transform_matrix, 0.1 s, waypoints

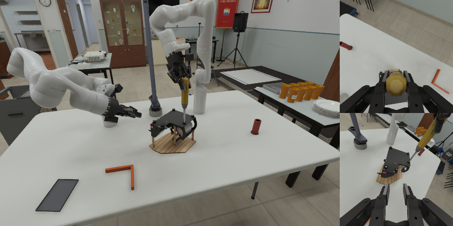R 497 -172 1054, -39 71 -59, 70 64 32, 30. L 436 74 1140, 43 26 -86, 50 -87 -1, 32. Camera 1146 -181 1410, -85 22 -49, 25 97 -1
right matrix: -0.601 0.700 -0.387 0.497 0.287 0.640 0.713 -0.172 0.746 0.317 -0.585 1.054; gripper: 0.030
left matrix: 0.751 0.497 0.435 0.436 0.426 -0.868 0.256 0.074 0.505 -0.007 -0.863 1.140; gripper: 0.032

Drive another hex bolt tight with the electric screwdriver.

left matrix: 0.747 0.500 0.437 0.436 0.433 -0.866 0.251 0.074 0.504 0.002 -0.864 1.135; gripper: 0.022
